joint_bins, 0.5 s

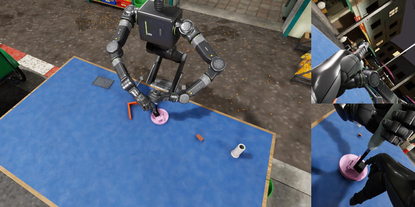R joints 76 -4 -83 49 103 -42 -35, 542 197 59, -6 24 -97, 28 94 21, 69, tips 16 -10 124, 15 104 124, 6 43 74, -10 40 66, -21 39 60. L joints 56 60 -73 88 27 45 135, 516 189 233, -12 -97 22, -98 9 -15, 0, tips 67 -95 78, 21 -47 87, 5 -43 83, -11 -36 75, -29 -42 72. Torso joints 251. Base. Camera 1131 563 1065, -52 -28 -81, -46 89 -1

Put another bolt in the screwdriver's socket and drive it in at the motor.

128 127 129 126 129 127 126 183 128 128 128 128 128 128 128 128 128 128 128 128 128 128 128 125 124 127 120 127 133 126 0 128 128 128 128 128 128 128 128 128 128 128 128 128 128 128 128 128 128 128
